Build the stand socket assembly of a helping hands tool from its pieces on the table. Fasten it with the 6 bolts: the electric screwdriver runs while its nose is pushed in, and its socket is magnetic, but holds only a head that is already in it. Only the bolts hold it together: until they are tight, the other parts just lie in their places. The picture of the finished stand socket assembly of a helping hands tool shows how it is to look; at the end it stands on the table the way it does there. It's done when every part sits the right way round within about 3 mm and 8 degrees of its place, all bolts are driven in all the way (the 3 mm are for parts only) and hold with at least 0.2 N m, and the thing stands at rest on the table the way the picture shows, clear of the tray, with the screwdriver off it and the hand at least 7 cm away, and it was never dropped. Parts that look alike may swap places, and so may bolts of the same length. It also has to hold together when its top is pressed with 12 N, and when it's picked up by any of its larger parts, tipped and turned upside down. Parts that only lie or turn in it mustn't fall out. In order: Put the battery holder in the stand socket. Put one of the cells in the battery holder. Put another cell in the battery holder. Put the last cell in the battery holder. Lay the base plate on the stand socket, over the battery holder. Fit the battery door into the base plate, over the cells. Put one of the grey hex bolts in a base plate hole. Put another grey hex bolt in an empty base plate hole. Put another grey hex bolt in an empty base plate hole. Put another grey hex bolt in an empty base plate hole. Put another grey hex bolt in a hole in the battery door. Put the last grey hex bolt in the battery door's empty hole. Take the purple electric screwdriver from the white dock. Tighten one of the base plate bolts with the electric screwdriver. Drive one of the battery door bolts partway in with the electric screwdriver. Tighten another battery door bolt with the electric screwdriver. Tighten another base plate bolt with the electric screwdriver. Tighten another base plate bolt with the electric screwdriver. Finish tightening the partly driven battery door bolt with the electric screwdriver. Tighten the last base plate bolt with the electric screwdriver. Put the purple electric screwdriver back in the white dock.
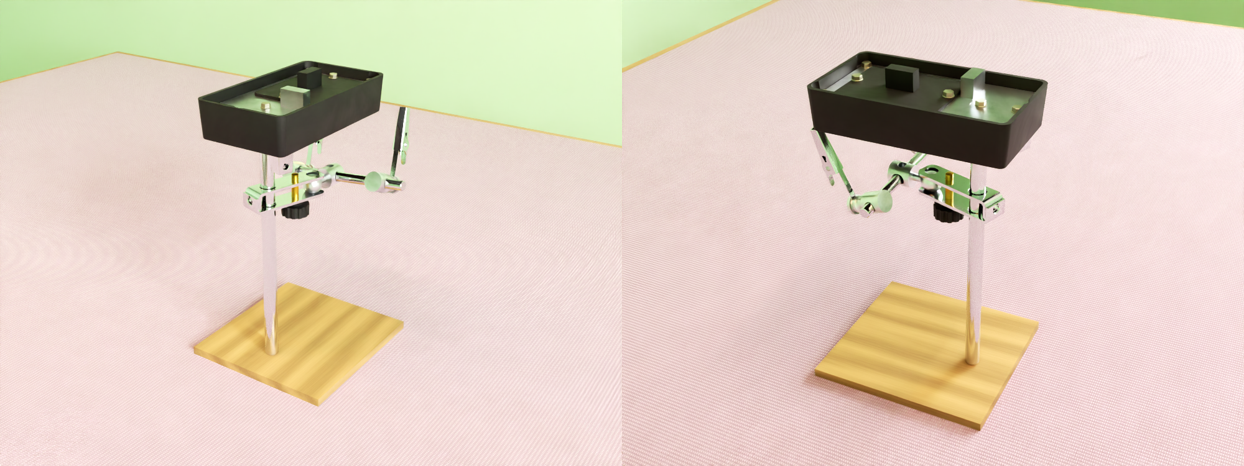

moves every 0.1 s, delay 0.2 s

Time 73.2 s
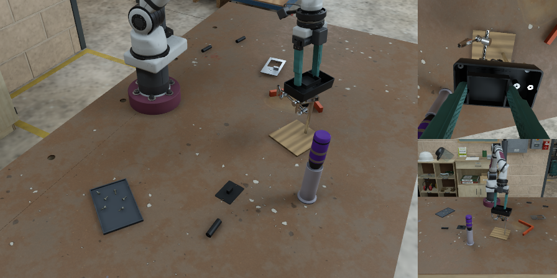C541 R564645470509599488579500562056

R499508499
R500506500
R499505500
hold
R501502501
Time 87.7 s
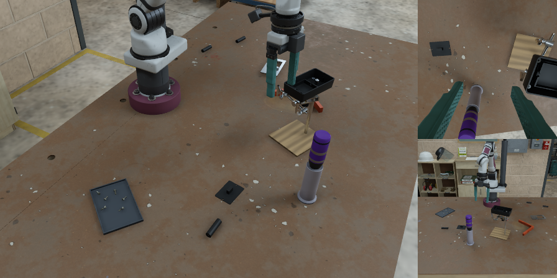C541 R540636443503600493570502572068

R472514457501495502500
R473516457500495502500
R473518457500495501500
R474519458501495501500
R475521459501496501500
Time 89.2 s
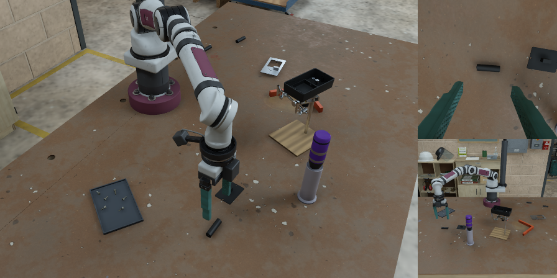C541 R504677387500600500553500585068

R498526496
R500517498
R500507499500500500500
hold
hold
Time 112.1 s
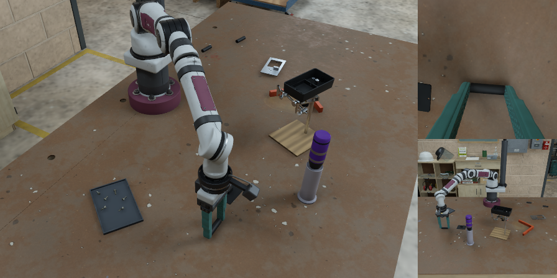C541 R506691390501600500448501415048

R509466519500486500500
R514465528501479500500
R517466533501473501500
R521467536501469501500
R523469536501466500500
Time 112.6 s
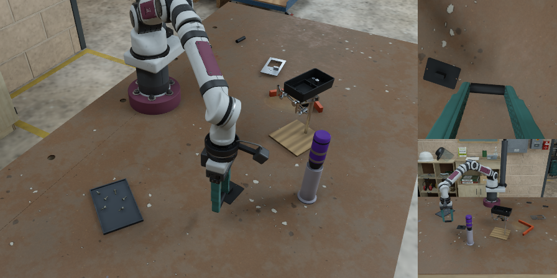C541 R512674401501600500474500403048

R525472533502465500500
R527473530502464500500
R529475528501464501500
R530476525501464500500
R532477523501464500500
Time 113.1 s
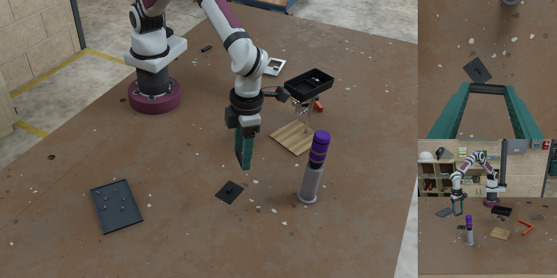C541 R525659418500600500537499407048

R535477522501464500500
R536479522501464500500
R537480522501464500500
R537482523501464500500
R537483525501465500500
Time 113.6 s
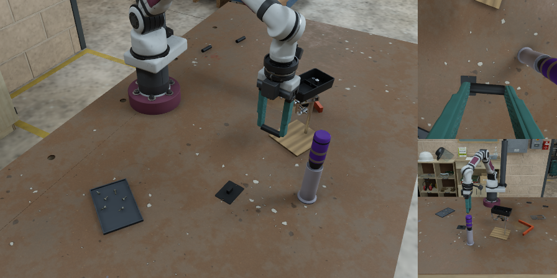C541 R542647430500600500586500449048

R536483528501465500500
R534483531501465500500
R531484535501464499500
R528487539501465499500
R521490540500467500500
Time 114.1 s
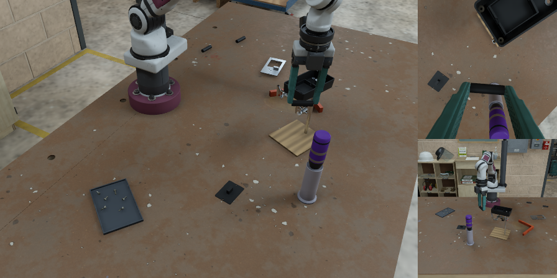C541 R560638446499600500599501511048

R514494540500470500500
R507499536501475500500
R503505530501481500500
R500512519501488500500
R499516509
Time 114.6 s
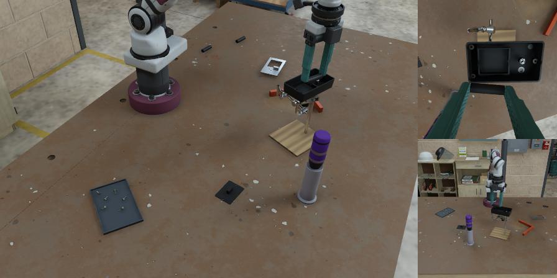C541 R566636465499600499581501558048

R500511502
R500504500
R500501500500500500500
R500500500
hold
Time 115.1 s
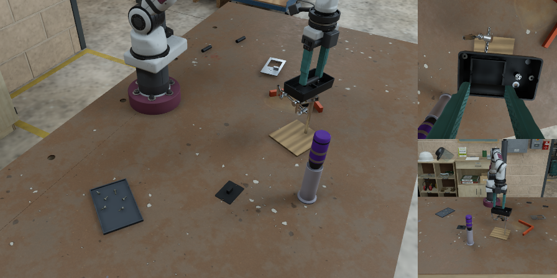C541 R566641467499600500579501562048

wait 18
R500501500501500498500
R500503500503500495500
R500504500505500493500
R500505499505500494500
R500505500504500495500
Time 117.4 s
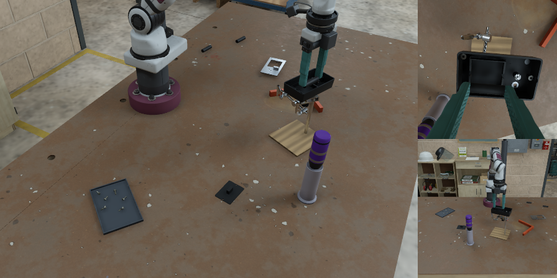C541 R566642467505600504579494561048

R500505500
R500504500
R500504500
R500503500
R499502500
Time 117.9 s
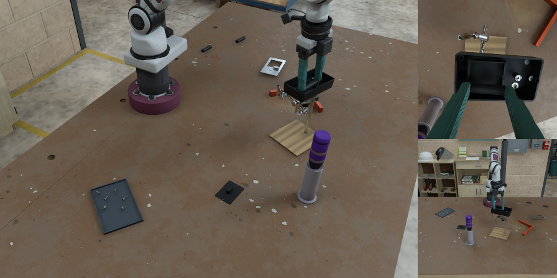C541 R566644467509599507578488561048

R499501500499500501500
R499502499498500503500
R499503499497500504500
R500503500496500505500
R500503500496500505500
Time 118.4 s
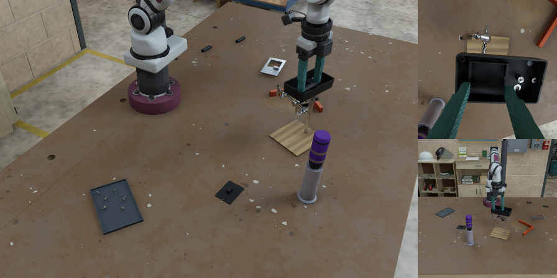C541 R565645466506600505579492561048

R500502500497500504500
R500502500498500502500
R500502500499500501500
hold
hold
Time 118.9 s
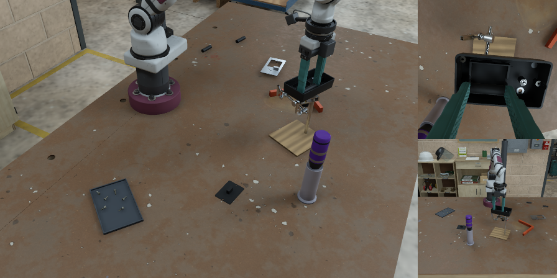C541 R565647466500600500579500562048

R501500500
hold
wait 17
R500500500500500500506
hold
hold
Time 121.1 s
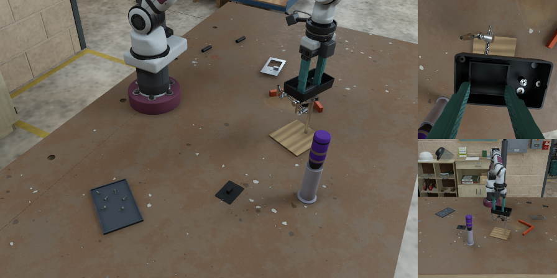C541 R566647466500600500579500562048

hold
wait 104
R500498501
R499488504
R497481510500500500514
R494485525500499500500
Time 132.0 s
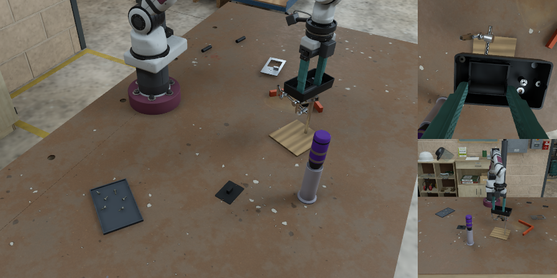C541 R566646467500600500579500562054

R491493540
R488500549500498501500
R486504553
R484507553501498500500
R483508552
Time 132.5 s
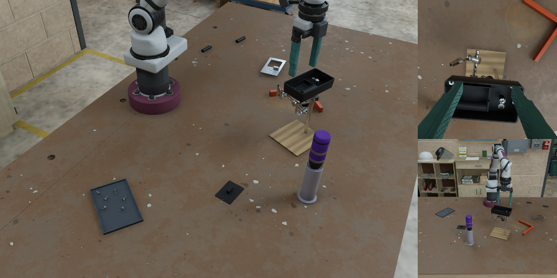C541 R561641484500600499578501563068

R483510552501498501500
R483512552
R482514550502498501500
R481515550502498500500
R480515550501498500500
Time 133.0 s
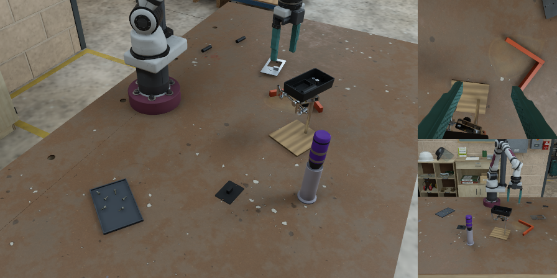C541 R552647514500600499576501566068

R480515550501498501500
R481517550502497501500
R480518550
R479519550501498500500
R479519549501498500500
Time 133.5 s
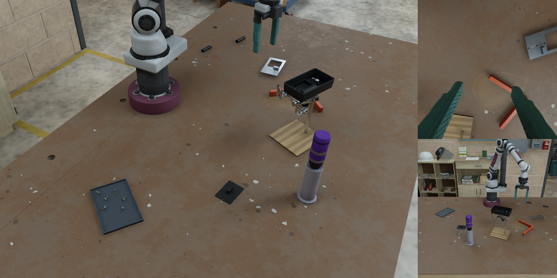C541 R542655537500600499573500568068

R479519548502497501500
R478519547502497501500
R476520547
R474520546501498501500
R473520545502497501500
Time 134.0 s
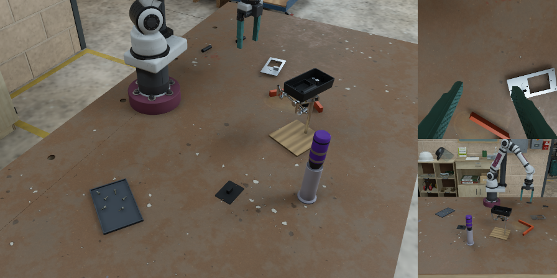C541 R531665562500600499570501571068

R472520544502497500500
R469521542
R468521540502498501500
R467520536502498501500
R467518532501498501500
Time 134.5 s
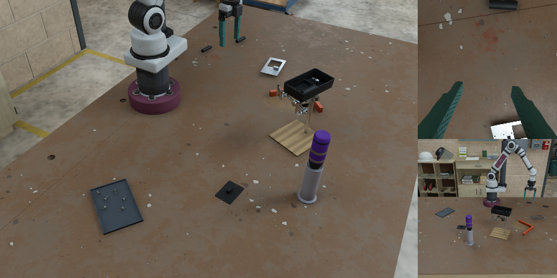C541 R516675585500600499567501574068

R469516527501498501500
R472514522
R477511517502499501500
R482509513
R490505507501499500500
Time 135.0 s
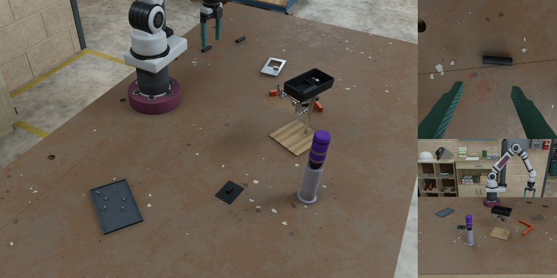C541 R500684599500600499565501576068

R496502502
hold
hold
hold
hold
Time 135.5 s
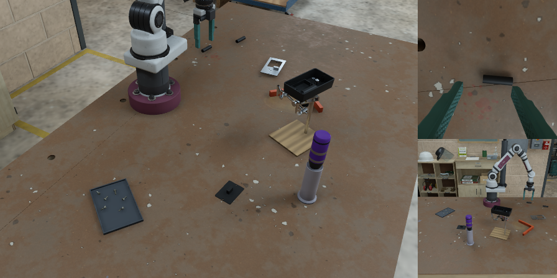C541 R497686601500600500564500577068

hold
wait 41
R502503504
R504506509
R505510510
R504512507
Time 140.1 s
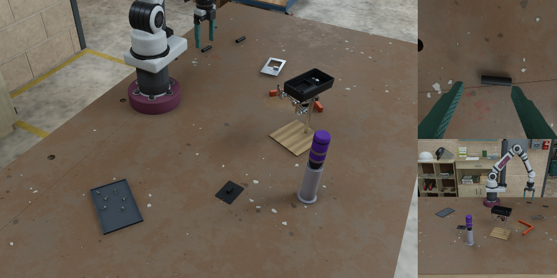C541 R497687603500600500564500577068

R503512504
R501510502
R500506500
hold
R500500500
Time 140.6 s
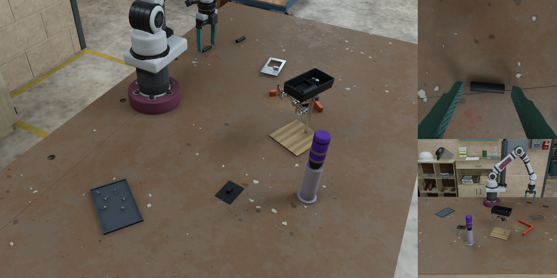C541 R499692605500600500564500577068

R500500500500500500497
R500500500
R500500500500500500497
hold
R500500500500500500497
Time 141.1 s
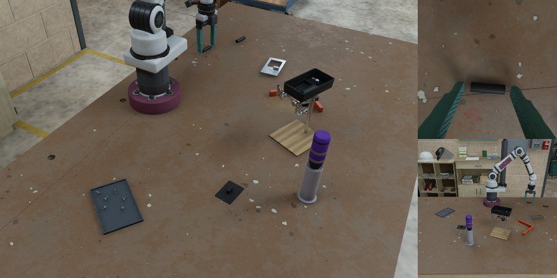C541 R499692605500600500564500577062

hold
R500500500500500500497
hold
R500500500500500500497
hold
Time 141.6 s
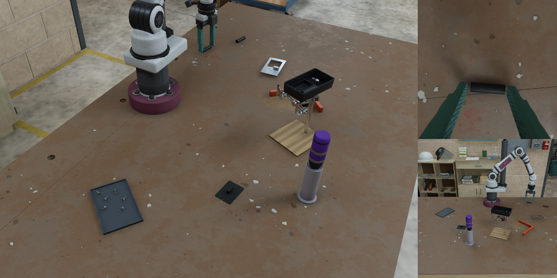C541 R499692605500600500564500577053

R500500500500500500497
hold
R500500500500500500497
hold
R500500500500500500497
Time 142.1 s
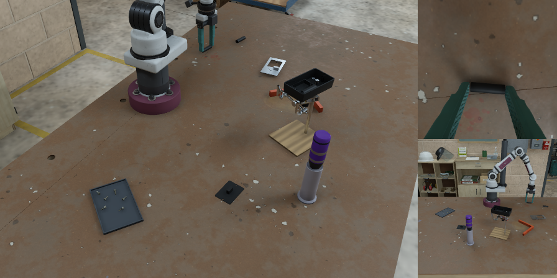C541 R499692605500600500564500577049

hold
R500500500500500500497
hold
hold
R500500500500500500497
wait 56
R501495499
R503486497
R508479491500501500500
R518478481
R526479472499502501500
R529480466499502500500
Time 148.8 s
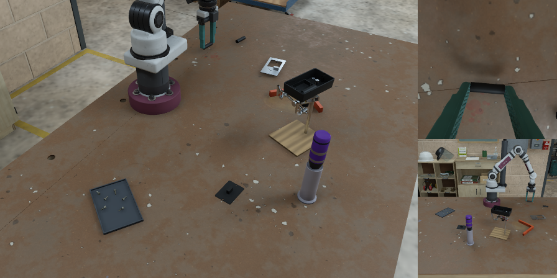C541 R503685601500600501565500576048

R530481462499502500500
R529481460499502500500
R528481459499502499500
R527481458499502499500
R525481457498502500500
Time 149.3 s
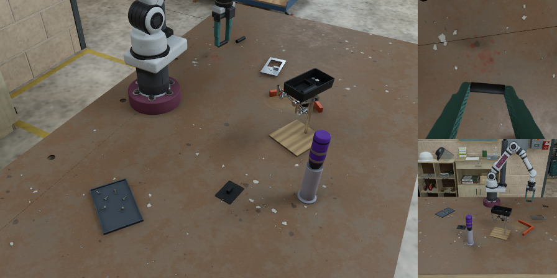C541 R516676584499600501567500574048

R524481457498503500500
R523481456
R523481456499502499500
R523481455498503499500
R522481454498503500500
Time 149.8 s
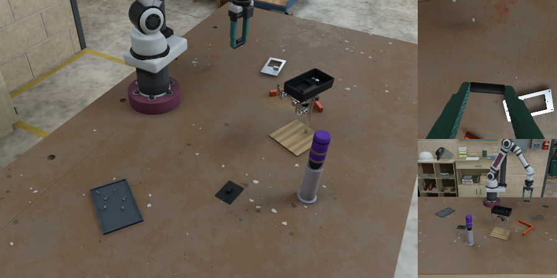C541 R529665561499600502570500571048

R521480454498502500500
R521480454498502500500
R521481454498502499500
R520482454499502500500
R520483453499502500500
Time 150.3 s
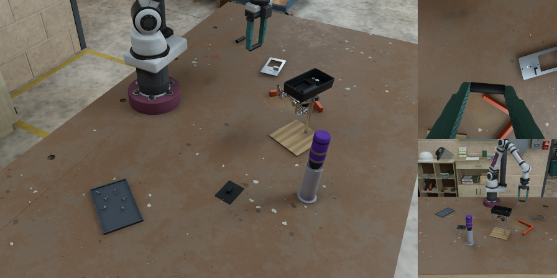C541 R540655538499600501573500568048

R520483453498502500500
R519483453498502499500
R519483452498502499500
R519484452499502500500
R518485451499502500500
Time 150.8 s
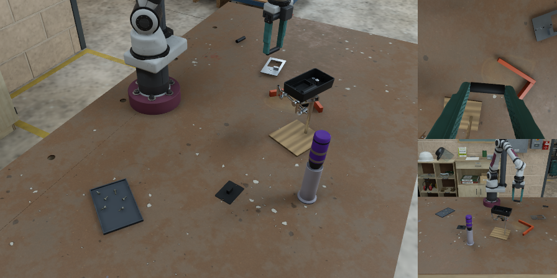C541 R551646514500600501575499566048

R516487451
R515488450498502500500
R514490451
R512492454
R510496458499501499500
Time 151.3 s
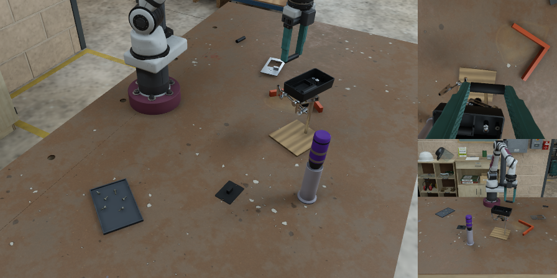C541 R559638489499600501578500563048

R508500464499502499500
R506505472
R504512483
R502513492
R501508497
